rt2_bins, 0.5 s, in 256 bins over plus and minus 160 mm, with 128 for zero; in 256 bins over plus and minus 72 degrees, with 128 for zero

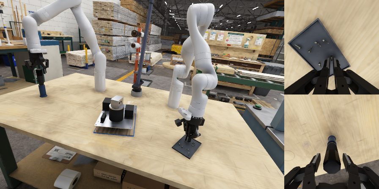R 378 -612 188, -1 0 -100, 94 -34 -1, 58. L 461 441 32, 0 0 -100, -86 -50 0, 7. Camera 1110 328 501, -89 -22 -39, -28 95 10

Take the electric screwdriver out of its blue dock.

0 129 128 126 128 128 128 201 127 128 124 128 128 128 229
